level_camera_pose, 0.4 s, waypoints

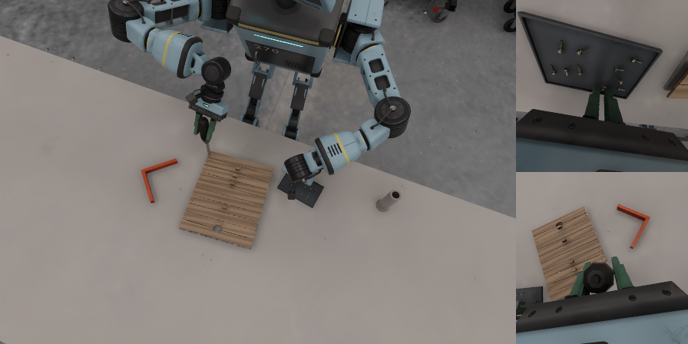R -140 859 545, -24 84 -49, -90 0 45, 35. L 202 1033 484, 20 92 32, -86 0 52, 10. Base. Camera 1811, 4 90 43, 100 -5 0
R465715386476584451410500545035 L550758371520592532414500552010 B500500500

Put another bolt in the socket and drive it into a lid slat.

R465715386476584451411500545000 L551759371520593532414500552010
